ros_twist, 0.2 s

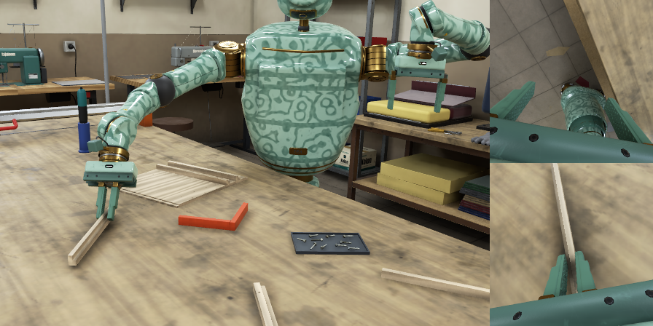R 771 -435 25, 61 4 -79, 6 -100 0, 13. L 504 274 250, 2 -4 -100, 2 -100 4, 105. Base. Camera 1797 -39 439, -96 -8 -26, -9 100 2

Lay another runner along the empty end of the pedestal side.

right_twist: {linear: {x: -0.006, y: 0.004, z: 0.081}, angular: {x: 0.00, y: 0.00, z: 0.00}}
right_gripper: {position: 0.001}
left_twist: {linear: {x: 0.045, y: -0.067, z: -0.024}, angular: {x: -0.42, y: -0.12, z: 0.23}}
left_gripper: {position: 0.081}
cmd_vel: {linear: {x: 0.000, y: 0.000}, angular: {z: 0.00}}
